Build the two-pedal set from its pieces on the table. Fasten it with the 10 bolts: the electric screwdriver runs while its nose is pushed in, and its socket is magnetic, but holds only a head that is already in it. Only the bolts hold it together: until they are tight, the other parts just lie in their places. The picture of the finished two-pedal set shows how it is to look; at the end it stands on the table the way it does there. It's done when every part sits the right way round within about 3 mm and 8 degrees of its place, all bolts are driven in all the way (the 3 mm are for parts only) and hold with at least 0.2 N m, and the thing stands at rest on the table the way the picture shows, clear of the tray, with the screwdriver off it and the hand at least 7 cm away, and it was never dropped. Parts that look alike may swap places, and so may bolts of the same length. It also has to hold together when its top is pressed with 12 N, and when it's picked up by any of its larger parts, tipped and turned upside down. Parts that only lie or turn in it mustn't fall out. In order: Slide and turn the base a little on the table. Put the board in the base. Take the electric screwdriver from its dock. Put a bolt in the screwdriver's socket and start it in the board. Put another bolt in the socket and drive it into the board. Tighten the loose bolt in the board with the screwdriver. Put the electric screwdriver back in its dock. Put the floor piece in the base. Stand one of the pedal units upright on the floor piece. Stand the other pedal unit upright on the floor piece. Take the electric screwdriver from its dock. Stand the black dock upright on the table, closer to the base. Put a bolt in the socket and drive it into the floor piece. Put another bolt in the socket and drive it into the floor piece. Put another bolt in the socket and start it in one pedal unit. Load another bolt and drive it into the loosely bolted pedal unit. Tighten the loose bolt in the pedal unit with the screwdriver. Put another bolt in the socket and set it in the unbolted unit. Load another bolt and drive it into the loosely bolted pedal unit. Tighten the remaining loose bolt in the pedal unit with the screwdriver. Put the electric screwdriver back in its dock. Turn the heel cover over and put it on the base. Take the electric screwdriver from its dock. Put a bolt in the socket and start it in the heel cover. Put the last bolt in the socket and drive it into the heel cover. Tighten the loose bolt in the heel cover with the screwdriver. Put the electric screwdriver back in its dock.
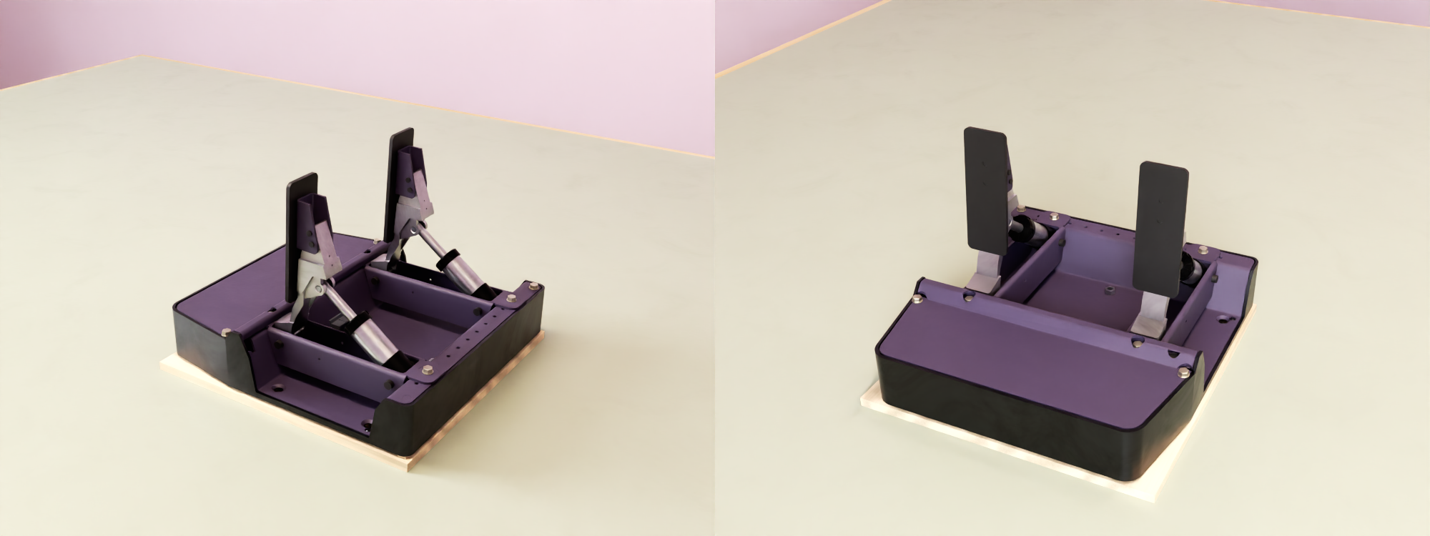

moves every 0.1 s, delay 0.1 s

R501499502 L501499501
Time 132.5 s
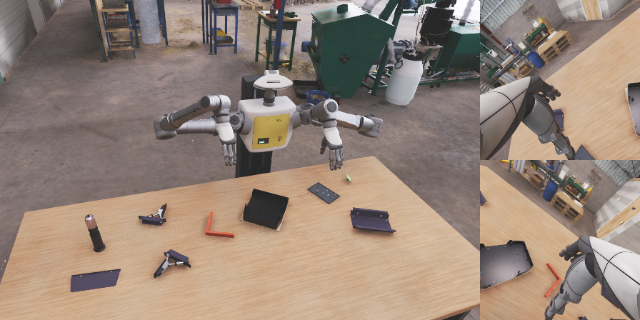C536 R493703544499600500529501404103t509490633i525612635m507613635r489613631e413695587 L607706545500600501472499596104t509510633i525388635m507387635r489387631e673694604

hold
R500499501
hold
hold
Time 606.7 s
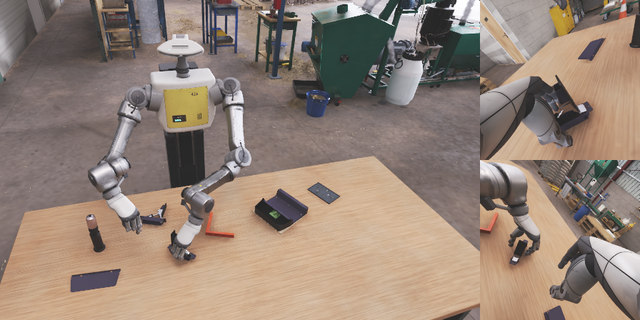C536 R404730457500600499578500438024t514522634i516579636m507547580r489544571e354728537 L446772465485599508542499591055t511493635i525423635m506421635r489418631e503722563

L501512503t499500500
L500508503499500500500t499498500
Lt499498500
L501500502t499498500
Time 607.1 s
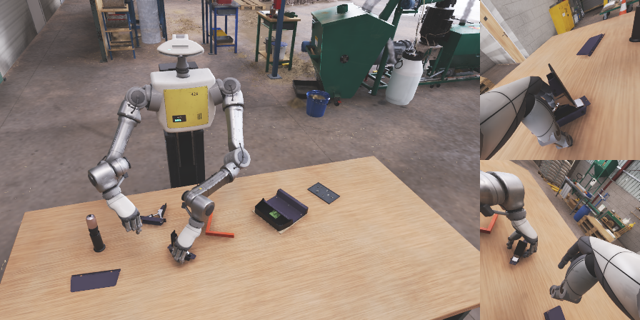C536 R404730457500600499578500438024t514522634i516579636m507547580r489544571e354728537 L446777465485599507542500591054t511493635i525423635m506422635r489418631e503724565

Lt499499500
Lt499500500
Lt499500500
Lt499500500
Lt499500500i500504500m500503500r500504500
Lt500490499i499511498m500507499r500512500
Lt501477498i498517496m500510498
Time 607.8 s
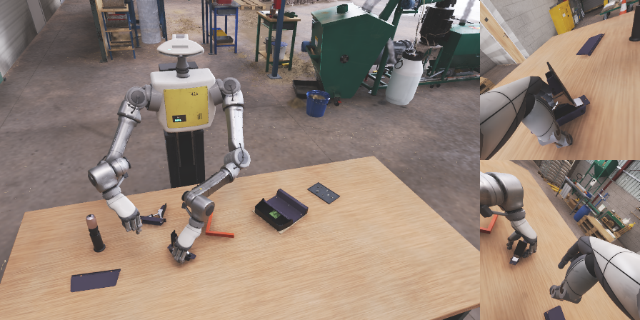C536 R404730457500600499578500438024t514522634i516579636m507547580r489544571e354728537 L446777465485599507542500591051t512491635i525425635m506423635r489421631e503724565

Lt502468494i498520494m500512497r500509500
Lt500476495
Lt501475492i498521495m500515498r500506500
Lt501475492i498523493m500514498r499508500
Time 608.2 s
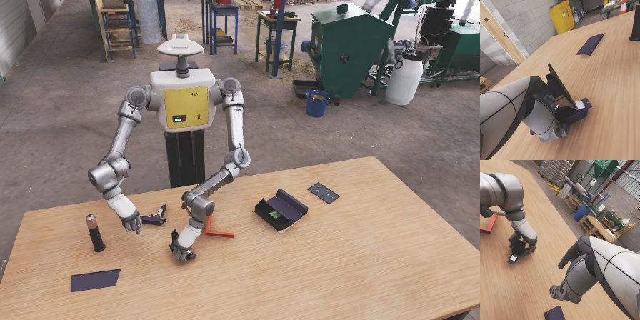C536 R404730457500600499578500438024t514522634i516579636m507547580r489544571e354728537 L446777465485599507542500591022t515473634i524437634m506435633r489433631e503724565

Lt502473491i497525492m499515497r499510500
Lt502470489m499513496r500505498
Lt503466489i493517493m499510497r500506498
Lt504465489i494517492m500509496r501506498
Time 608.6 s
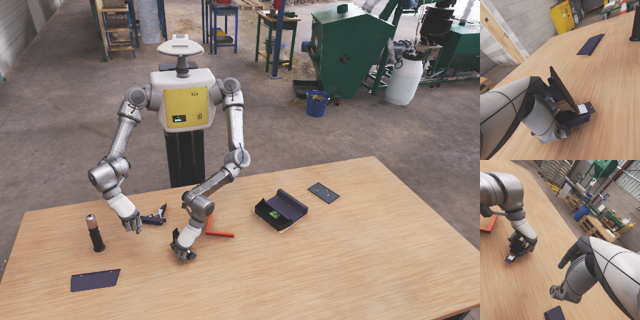C536 R404730457500600499578500438024t514522634i516579636m507547580r489544571e354728537 L446777465485599507542500591021t514478634i527443635m506440635r488437632e503724565

Lt504466489i495518492r500504498
Lt504466489r500505498
Lt504466489i494518491m499510495
L500500502t504466489i493518491r500504499
Lt504466489
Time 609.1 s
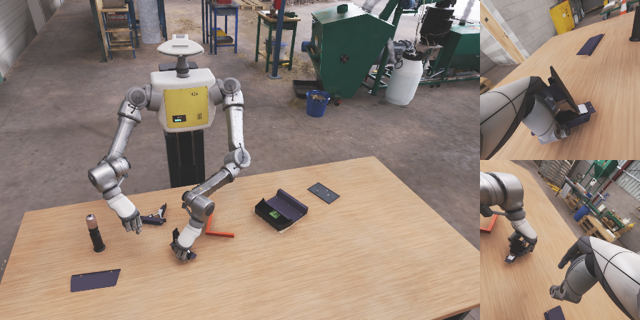C536 R404730457500600499578500438024t514522634i516579636m507547580r489544571e354728537 L446777465485599507542500591021t514478634i528443635m507440635r488438632e503724565

Lt504466490i492518491
Lt505466490i490518491r500505498
Lt505465489
Lt505465489
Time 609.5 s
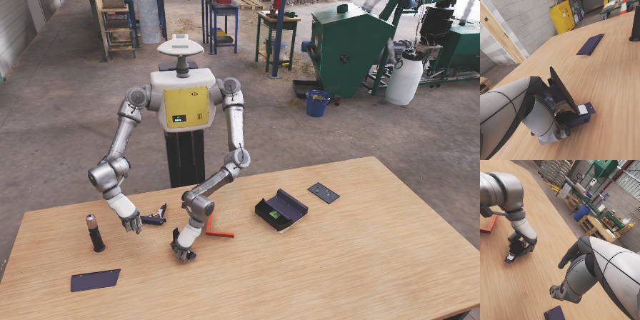C536 R404730457500600499578500438024t514522634i516579636m507547580r489544571e354728537 L446777465485599507542500591021t514479634i526443635m506441635r488438632e503724565

L501500501500500500500t505465489r501504499
Lt505465489r501503499
Lt506465489
Lt506465489i495520490m500510495
Lt506465489
Lt506465489
Lt506465489
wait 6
Lm499511495
hold
Lt507466490
Lt507466490i496521489
Lt507465489
Lt508465489m499511494
Lt508466490r500502499
Lt508467490
Lt508466490
L501498502t508466490
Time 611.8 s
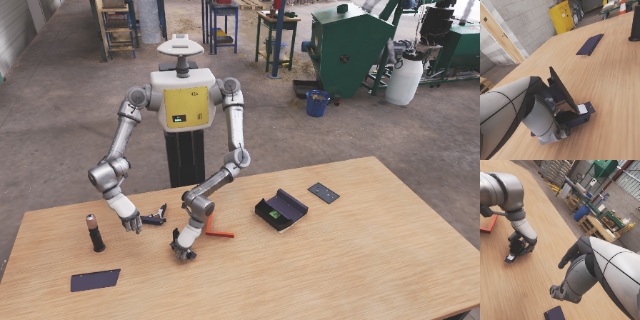C536 R404730457500600499578500438024t514522634i516579636m507547580r489544571e354728537 L446777465485599507543500590021t514479634i524443635m507441634r489438632e502724564

L501495502t508466490
L503490503t508465489
L506483505500499500500t508465490r500501500
L513479508499497500500t508466490
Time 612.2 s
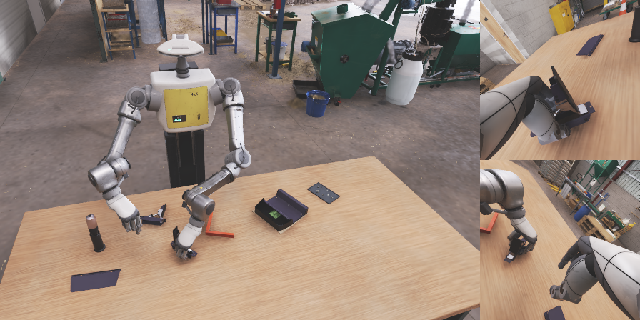C536 R404730457500600499578500438024t514522634i516579636m507547580r489544571e354728537 L447774466485599507542500591021t514479634i524443635m507441634r489438631e505724565

L523481512499493500500t508466490
L534485518500490501500t509465489
L542489522500488501500t509465490m498511494r500502500
L547492525500487500500t509465490e532514527
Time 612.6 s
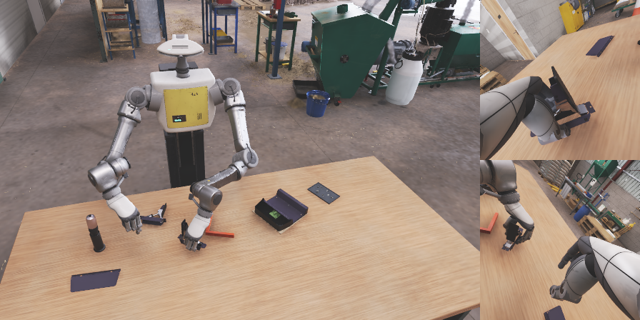C536 R404730457500600499578500438024t514522634i516579636m507547580r489544571e354728537 L460768472484599504530501596021t514479634i524443635m507441634r489438632e516730573

L549493527500486500500t509465490i497522489
L551493528500486500500t509465490r500502500
L552493527500486500500t509465490
L553492527501486500500t509465490m501511494
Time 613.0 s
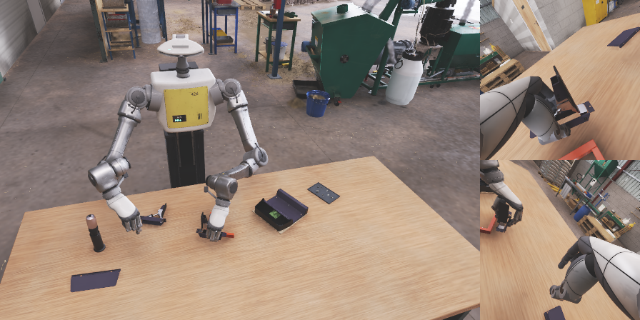C536 R404730457500600499578500438024t514522634i516579636m507547580r489544571e354728537 L479766481483599500512502599021t514479634i523443635m505441634r489439632e527735583

L553492526501486500500t509465490r500503499
L553493525500486500500t509465490
L551494525500486500500t509465490
L549494526501485500500t509465490m499511494e520501527
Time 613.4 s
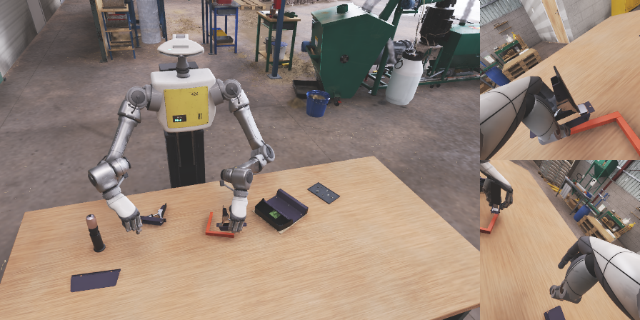C536 R404730457500600499578500438024t514522634i516579636m507547580r489544571e354728537 L501763491483599496491503600021t514479634i523443635m507442634r489440632e537738596

L548493526501485500500t509465490
L549493527501486500500t509465490
L549493527501486500500t509465490i498522488
L549493526500486500500t509465490
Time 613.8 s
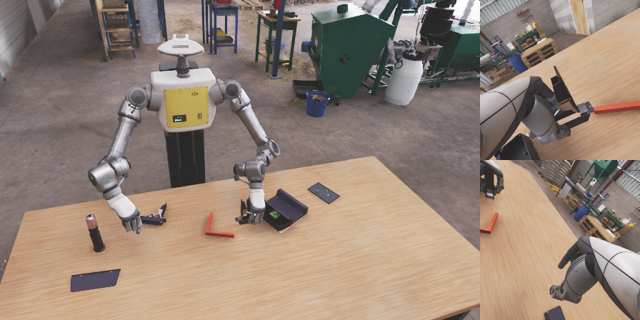C536 R404730457500600499578500438024t514522634i516579636m507547580r489544571e354728537 L522760501484598493471502596021t514479634i523443635m506442634r489440632e545739609

L549493526500486500500t509465490
L549493526501486500500t509466490m499511494
L549492525501485500500t509466490
L549492525501485500500t509466490e513493519
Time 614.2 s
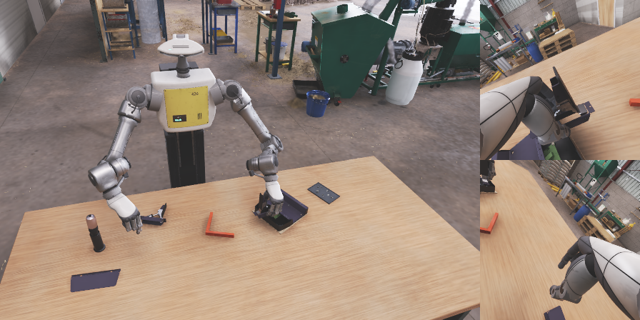C536 R404730457500600499578500438024t514522634i516579636m507547580r489544571e354728537 L546757511485598490449501586021t514479634i523444635m506442634r489440632e553738622

L549492525501486500500t509466490
L550492526501486500500t509466490i497522488
L547493524501486500500t509466490
L540497521501488499500t510466490r500502500
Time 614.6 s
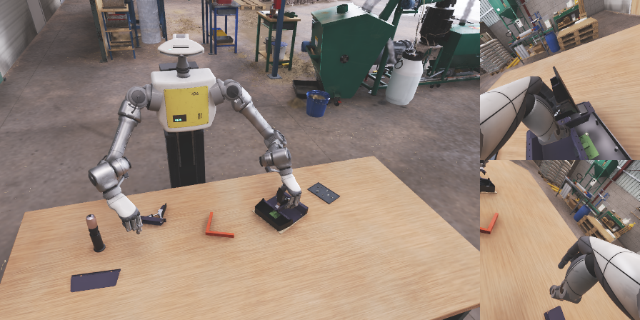C536 R404730457499600499578500438024t514522634i516579636m507547580r489544571e354728537 L567755521487598488432500574021t514480634i524444634m506442634r489440632e558736630

R499499501 L531503516500491499500t510466491i496522488m500511494
L520510511500494500500t510466491
L510516506500496500500t510465490r500504499
L503516502t510464489
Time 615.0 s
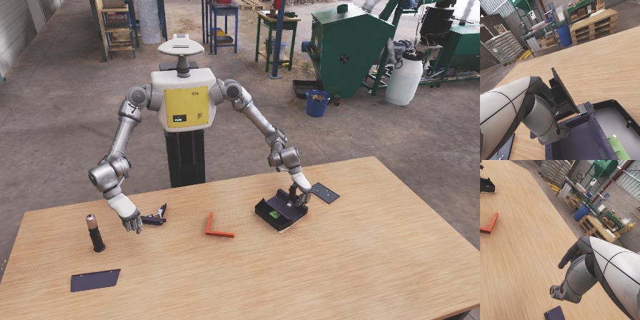C536 R404730457499600499578500438024t514522634i516579636m507547580r489544571e354728537 L577758525488598487426500567021t514480634i523444634m506442634r489440633e558735634

L500512501t510464489
L499506502t510465490
L499502502t510465490
Lt510465490
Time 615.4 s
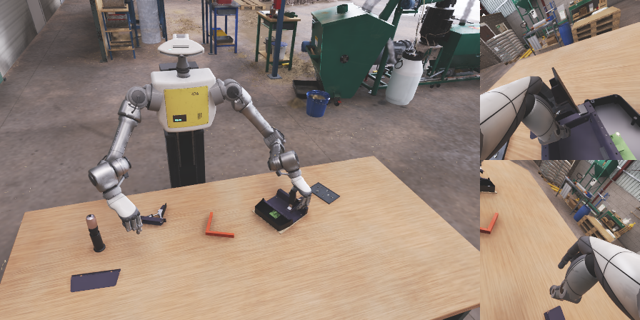C536 R404730457499600499578500438024t514522634i516579636m507547580r489544571e354728537 L577763526489598487425500566021t514480634i523444634m506442634r489441633e556737635

Lt510465490
Lt510465490
Lt510465490
Lt510465490
Lt510465490
Lt510465490
Lt510465490i497523488
Lt510465490
Lt510465490
Lt510465490
Lt510465490
Lt510465490
Lt510465490
Lt510465490i497523487
Lt510465490
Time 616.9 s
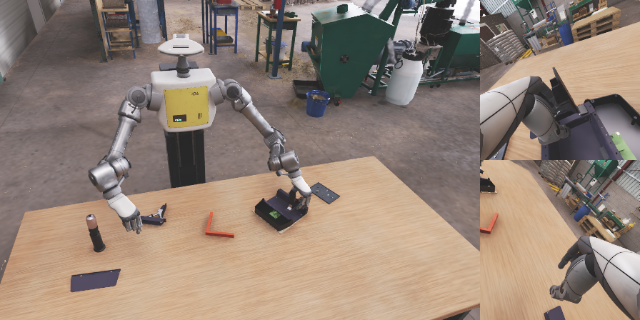C536 R404730457499600499578500438024t514522634i516579636m507547580r489544571e354728537 L577763525489598487425500566021t514480634i523444635m506443634r489441633e556737635

Lt510466490r500504499
Lt510466490
Lt510466490
Lt510465490
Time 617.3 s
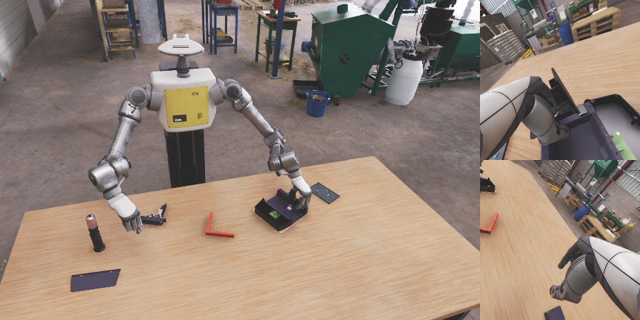C536 R404730457499600499578500438024t514522634i516579636m507547580r489544571e354728537 L577763525489598487425500566021t513481634i523445634m506443633r489442633e556737635

Lt510465490r500504498
Lt510465490
Lt510465490
Lt510465490
Lt510465490r500503499
Lt510465490
Lt510465490
Lt510465490
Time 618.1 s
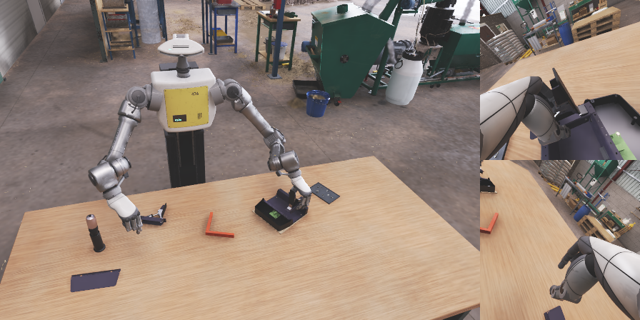C536 R404730457499600499578500438024t514522634i516579636m507547580r489544571e354728537 L577763525489598487425500566021t513481634i523445634m506443633r489442633e556737635

Lt510465490
L499500500500501501500t510465490
L499502500500503502500t510465490
L499505500500504502500t510465490
L499509500500504503500t510465490e503497500
L499512500t510465490
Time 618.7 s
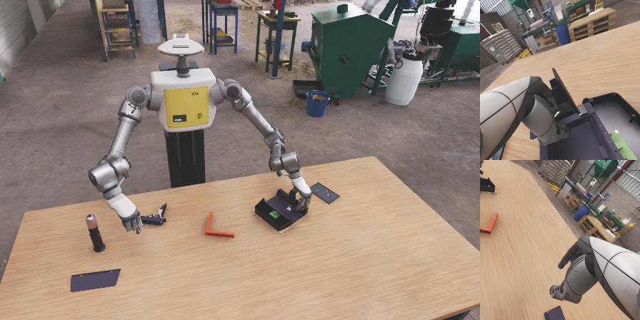C536 R404730457499600499578500438024t514522634i516579636m507547580r489544571e354728537 L577765525486598488427499569021t513481634i523445634m506443633r489442633e557737636

L500512500500501501500t510465490
L499510500t510465490
L499506500t510465490
Lt510465490
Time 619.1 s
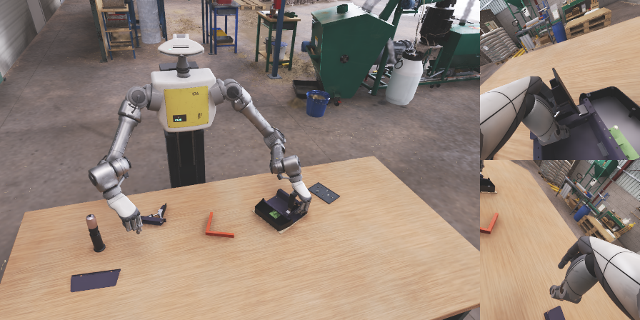C536 R404730457499600499578500438024t514522634i516579636m507547580r489544571e354728537 L577770525484598488429497571021t513481634i523445634m506443633r489442633e556738636

L499500501t510465490
L499499501t510465490
Lt510465490r500504499
Lt510465490
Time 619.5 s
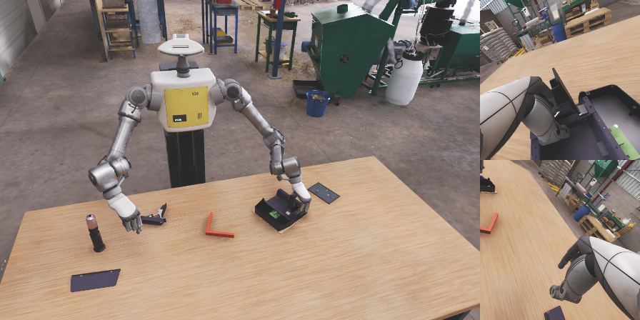C536 R404730457499600499578500438024t514522634i516579636m507547580r489544571e354728537 L577771525484598488429497571021t513481634i523445634m506443633r489442633e556738636

Lt510465490
Lt510465490r500505498
Lt510465490
Lt510465491
Lt510465490
Lt511465490m500510495
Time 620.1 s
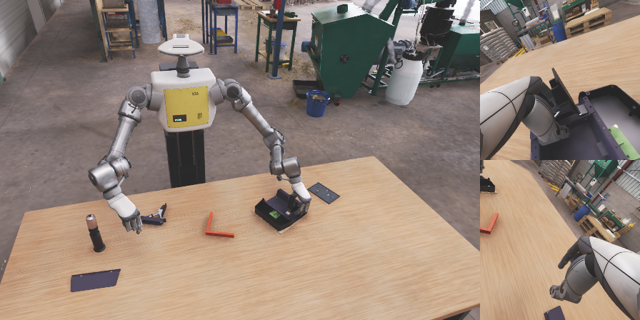C536 R404730457499600499578500438024t514522634i516579636m507547580r489544571e354728537 L576771525484598488429497571021t513481634i523445634m506443633r489442633e556738636

Lt511465490
Lt511465490
Lt511465491
Lt511465490
Lt511465490
Lt511465490
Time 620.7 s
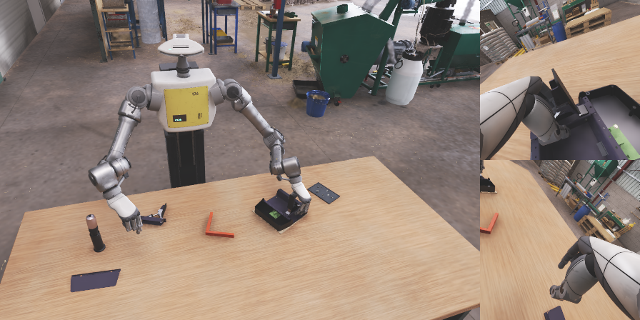C536 R404730457499600499578500438024t514522634i516579636m507547580r489544571e354728537 L576771525484598488429497571021t513481634i523445634m507443633r489442633e556738636

Lt511465490
Lt511465490
Lt511465490
Lt511465490
Lt511465490
Lt511465490
Lt511465490
L499498500501500500500t511465490
Lt511465490
L499497500t511465490
Lt511465490
Lt511465490
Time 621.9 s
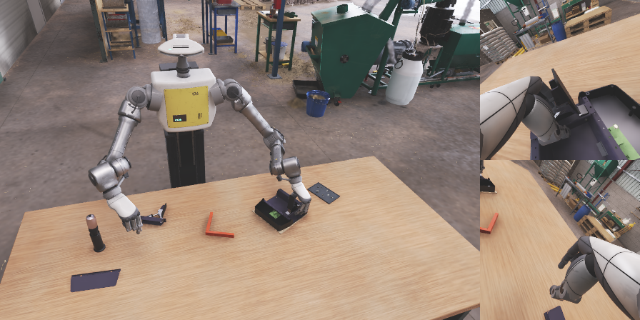C536 R404730457499600499578500438024t514522634i516579636m507547580r489544571e354728537 L576771524484598489429496571021t513481634i523445634m507443633r489442633e556738636

Lt511465490
Lt511465490
Lt511465490
Lt511465490
L499499501t511465490
L499500501t511465490
Lt511465490r500505498
L499500501t512465490
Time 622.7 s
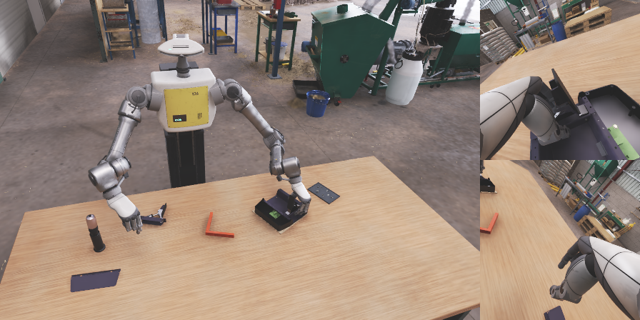C536 R404730457499600499578500438024t514522634i516579636m507547580r489544571e354728537 L576771524484598489429496571021t513481634i523445634m507443633r489442633e556738636

L499501500t508475495i498516492m499507496r500504498
L500500500t503492499i499505498m500502499r500501500
Lt500501500i501500500m500499500r500499500
Li502499500
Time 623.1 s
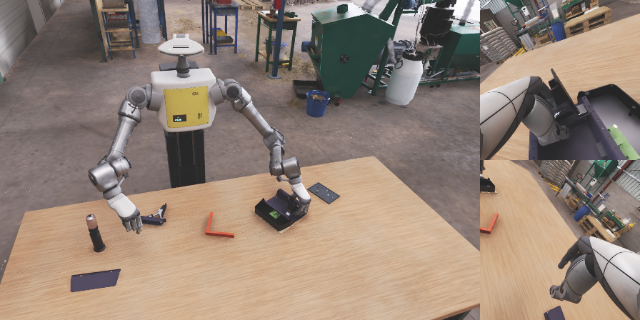C536 R404730457499600499578500438024t514522634i516579636m507547580r489544571e354728537 L576772524484598489429496571022t513482634i522445634m507443633r489442633e556738635

Li501499500m500499500r500498500
Lt500500499m500499500r500498500
L499499501t500502499i501497500m500497500r500496500
Li501489500m500490501r500492499
Lt500501500i501482500m500486501r500486500
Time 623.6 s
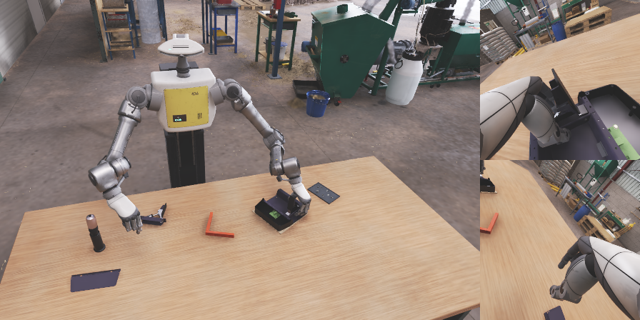C536 R404730457499600499578500438024t514522634i516579636m507547580r489544571e354728537 L576772524484598489429496571028t513485633i524441634m507440634r489438632e556738635

Lt500500501i501483501m499485501r500490499
Lt500497501m499489501r500488499
Lt501496501
Lt501495500i500498500r500495500
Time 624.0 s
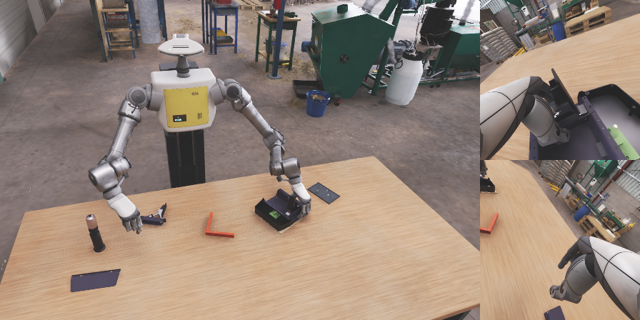C536 R404730457499600499578500438024t514522634i516579636m507547580r489544571e354728537 L576772524484598489429496571045t513484634i525423635m506422635r489422631e556738635

hold
Lt501496500
hold
L500498501
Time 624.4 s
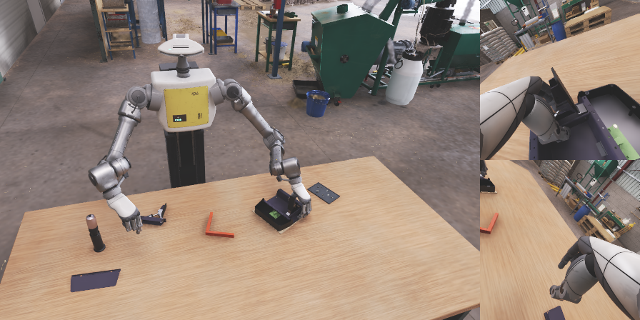C536 R404730457499600499578500438024t514522634i516579636m507547580r489544571e354728537 L576772524484598489429496571043t514480634i525421635m506422635r489420631e556738635

L500496501
L500493501
L501489501
L501484502
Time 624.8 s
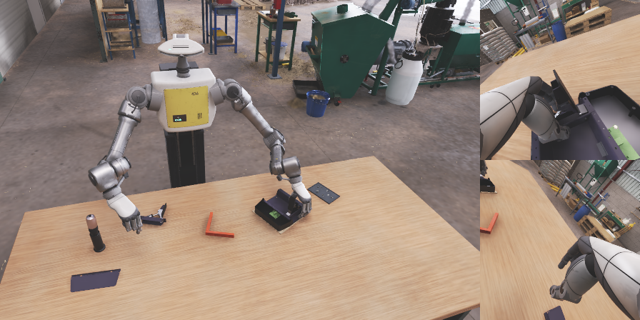C536 R404730457499600499578500438024t514522634i516579636m507547580r489544571e354728537 L577770524484598489429496571042t514479634i525421635m506422635r489420631e556737635

L501479503
L501475503
L501471502t500499500
L500472501t500498500
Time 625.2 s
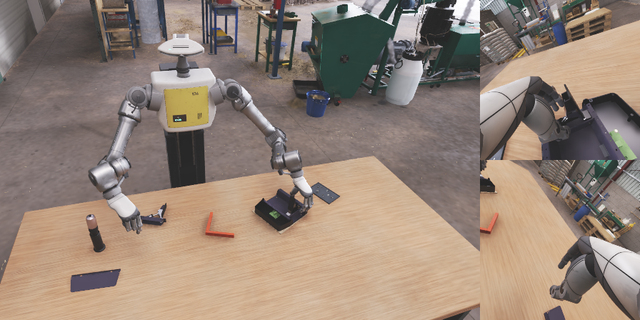C536 R404730457499600499578500438024t514522634i516579636m507547580r489544571e354728537 L577761525484598489429497571041t514479634i525421635m506422635r489420631e558735635

L500477501
L500485501
L499493501
hold
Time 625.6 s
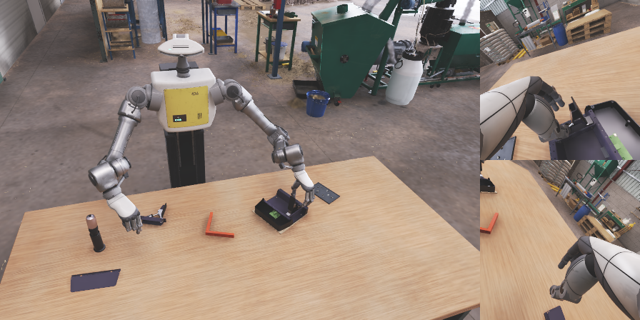C536 R404730457499600499578500438024t514522634i516579636m507547580r489544571e354728537 L577753525484598489429496571040t514477634i525421635m506422635r489420631e561732634

hold
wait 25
L500500501
L499504503500501499500
L498509504500502498500t500502500i500498500m500498500r500498500
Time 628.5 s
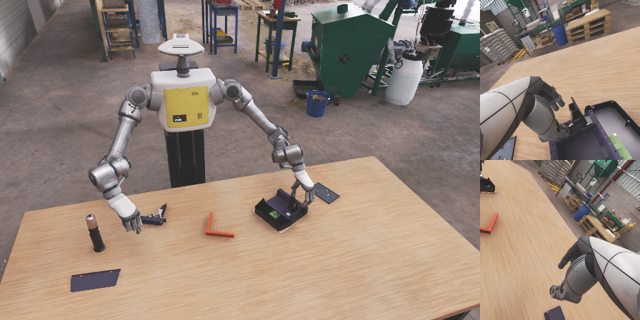C536 R404730457499600499578500438024t514522634i516579636m507547580r489544571e354728537 L577754525484598489429496571040t514477634i525421635m506422635r489420631e561732634

L496516504499503498500
L496520503499503498500m500498500
L496521503499502498500e495506507
L496519502499502499500
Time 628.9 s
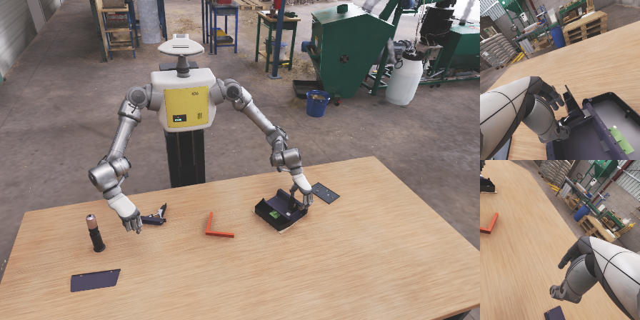C536 R404730457499600499578500438024t514522634i516579636m507547580r489544571e354728537 L576762527487598489432499574044t514479634i525419635m506419635r489419631e559735638

L497513501
L498507501500500500500
L499502501
hold
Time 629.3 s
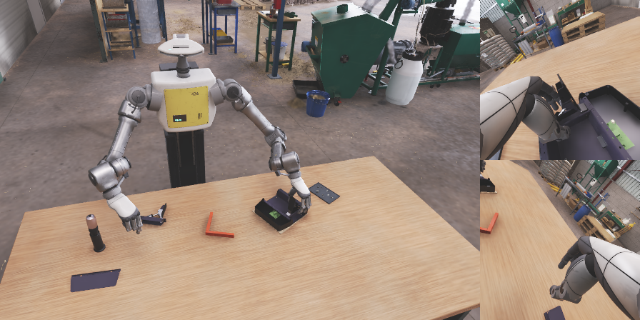C536 R404730457499600499578500438024t514522634i516579636m507547580r489544571e354728537 L575766527487599489433500574044t514479634i525419635m506419635r489419631e558736639

hold
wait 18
L499501500
L499504500
L498508500
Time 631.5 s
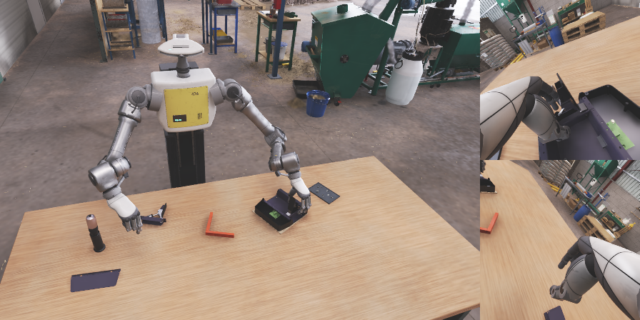C536 R404730457499600499578500438024t514522634i516579636m507547580r489544571e354728537 L575767527487599489433500574044t514479634i525419635m506419635r489419631e558736639

L498510500
L498509499
L498507500
L498504500
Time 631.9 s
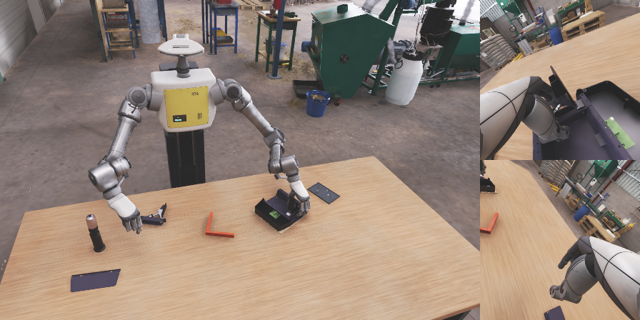C536 R404730457499600499578500438024t514522634i516579636m507547580r489544571e354728537 L575771526487599489433499574044t514479634i525419635m506419635r489419631e556738639

hold
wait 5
Lt501497500i500502500m500502500r500502500
Lt501494500i500505500m500505500r500505500
Lm500505500
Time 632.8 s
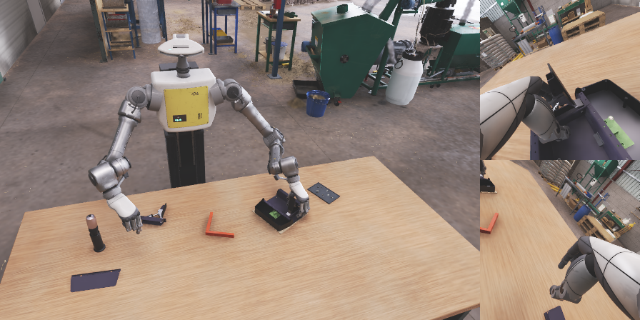C536 R404730457499600499578500438024t514522634i516579636m507547580r489544571e354728537 L575772526487599489433500574043t514478634i525420635m506420635r489419631e556738638

Lt501495500i500505500m500505500r500505500
Lt501495500i500505500m500505500r500505500
Li500505500m500505500r500505500
Lt501495500i500505500m500505500r500505500
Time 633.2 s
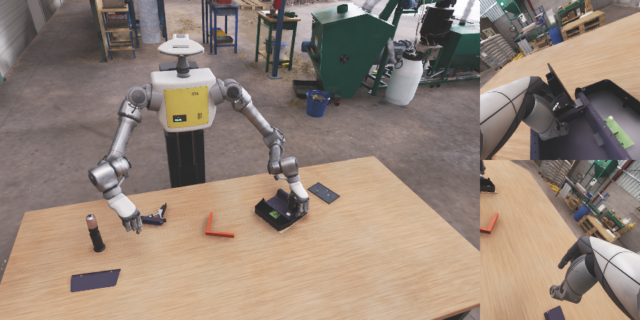C536 R404730457499600499578500438024t514522634i516579636m507547580r489544571e354728537 L575772526487599489433500574027t515471634i525427635m506427635r489427631e556738638

Lt500500499i500505500m500505500r500505500
Lt500499500i500501500m500501500r500506500
L499497501t501485496i499508498m500504498r500506500
L499495501t503472491i498514495m500507497
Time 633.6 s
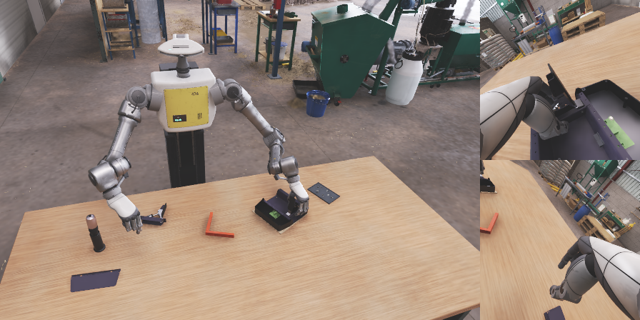C536 R404730457499600499578500438024t514522634i516579636m507547580r489544571e354728537 L575772526487599489433500574022t515470634i525431635m506431636r489432632e556738638

L499493501t504466486i498518493m500510496r500506498
L499492500t503468486i498518493r500507497
Lt503468486i498519493m499510496
L500497501t503468486
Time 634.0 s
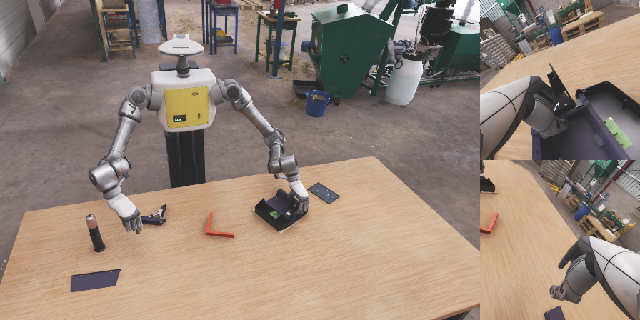C536 R404730457499600499578500438024t514522634i516579636m507547580r489544571e354728537 L574770526487599489433500574016t516465634i525433635m507432635r489434632e556738638

L500498501t503468486r500505498
Lt503468486
Lt503468486
Lt503468486
Lt503468486
Lt503468486
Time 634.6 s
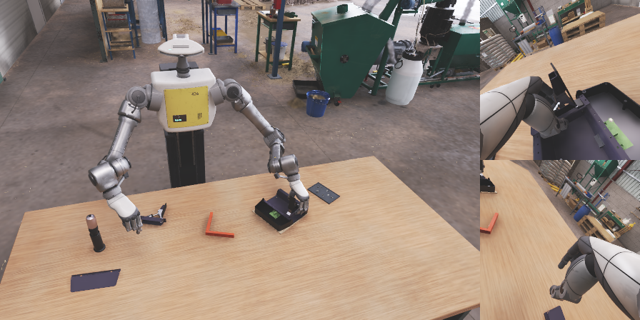C536 R404730457499600499578500438024t514522634i516579636m507547580r489544571e354728537 L575769526487599489433500574016t516465634i525433635m506433635r489434631e557738638

Lt503468486
Lt503468486
Lt503468486
Lt502468486
Lt502468486
Lt502468486
Lt502468486
Lt502468486
Lt502468486
Lt502468486
Lt502468486
Lt502468486
Lt502468486
Lt502468486
L499499502499501500500t502468486
L499500503498503500500t502468486
L499500503497503501500t501468486
L498500502497503501500t501468486
L498500502498503501500t501468486
